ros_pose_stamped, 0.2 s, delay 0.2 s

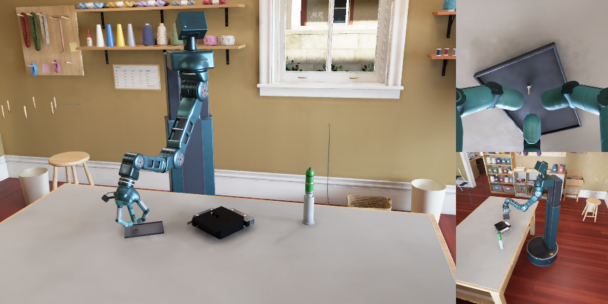R 486 -340 790, 8 17 -98, -55 83 10, 21, tips 0 -19 136, 16 9 137, -16 9 137. Base. Camera 2024 -388 1548, -92 25 -30, 28 96 -3
pose: {position: {x: 0.4861, y: -0.3403, z: 0.7897}, orientation: {x: -0.285, y: 0.954, z: 0.072, w: 0.065}}
gripper: {position: 0.0210}
thumb: {thumb_x: 0.0000, thumb_y: -0.0186, thumb_z: 0.1364}
index: {index_x: 0.0164, index_y: 0.0095, index_z: 0.1366}
middle: {middle_x: -0.0163, middle_y: 0.0094, middle_z: 0.1367}
base: {forward: 0.0000, left: 0.0000, turn_left: 0.000}

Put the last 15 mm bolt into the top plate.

pose: {position: {x: 0.4858, y: -0.3403, z: 0.7789}, orientation: {x: -0.285, y: 0.954, z: 0.070, w: 0.065}}
gripper: {position: 0.0213}
thumb: {thumb_x: 0.0000, thumb_y: -0.0188, thumb_z: 0.1366}
index: {index_x: 0.0165, index_y: 0.0098, index_z: 0.1368}
middle: {middle_x: -0.0164, middle_y: 0.0097, middle_z: 0.1368}
